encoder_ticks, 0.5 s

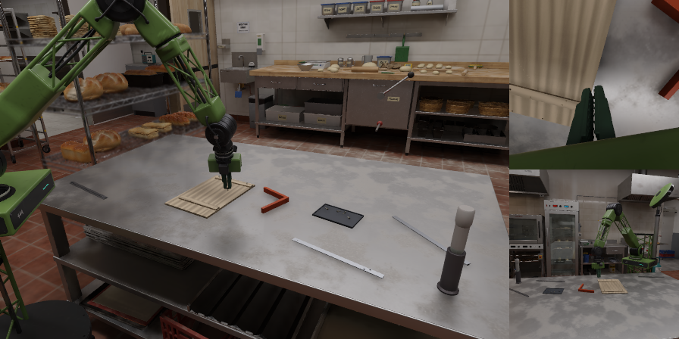R joints 1 45 109 26 26 80, 840 28 66, 5 19 -98, 97 -25 1, 5. Torso joints 622. Base. Camera 748 -1105 601, 16 91 -38, 98 -18 -3
2062,2562,3283,2341,2338,2958,5,622,0,0,2048

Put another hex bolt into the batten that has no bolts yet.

1973,2517,3408,2012,2268,3341,0,621,0,0,2048
